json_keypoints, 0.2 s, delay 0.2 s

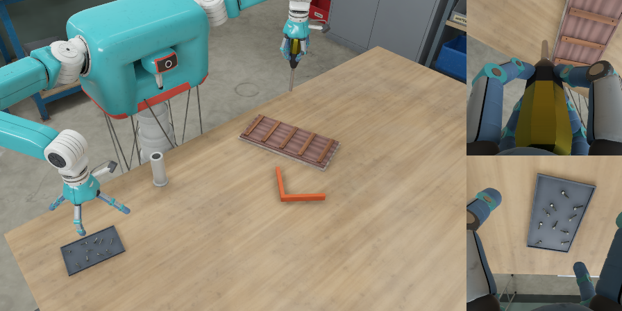R 431 -437 111, 0 0 -100, 71 -70 0, 108, tips 0 -60 123, 96 0 109, 0 61 123, -96 0 109. L 398 339 259, 1 0 -100, 97 -24 1, 26, tips 0 21 120, 21 0 121, 0 -18 120, -18 0 120. Base. Camera 1157 -585 903, -55 48 -68, 66 75 0
{"right": {"points": [430.7, -436.6, 231.0, 385.3, -391.8, 111.0, 476.3, -481.2, 111.0], "thumb": [0.0, -60.4, 123.3], "index": [96.2, 0.0, 108.6], "middle": [0.0, 60.6, 123.0], "ring": [-96.2, 0.0, 108.5]}, "left": {"points": [397.2, 339.0, 379.3, 420.2, 333.2, 259.4, 375.6, 344.4, 259.2], "thumb": [0.0, 21.2, 120.4], "index": [21.3, 0.0, 121.4], "middle": [0.0, -18.2, 120.3], "ring": [-18.4, 0.0, 120.5]}, "base": [0.0, 0.0, 0.000]}

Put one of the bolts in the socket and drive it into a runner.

{"right": {"points": [433.8, -440.1, 224.2, 411.7, -396.2, 104.3, 455.7, -483.9, 104.2], "thumb": [0.0, -48.4, 123.3], "index": [96.0, 0.0, 108.5], "middle": [0.0, 42.5, 122.9], "ring": [-95.8, 0.0, 109.0]}, "left": {"points": [397.1, 339.0, 380.4, 413.1, 334.8, 260.5, 382.4, 342.5, 260.3], "thumb": [0.0, -1.4, 106.8], "index": [-17.1, -1.0, 91.4], "middle": [3.0, 16.6, 92.8], "ring": [16.6, -1.0, 92.5]}}
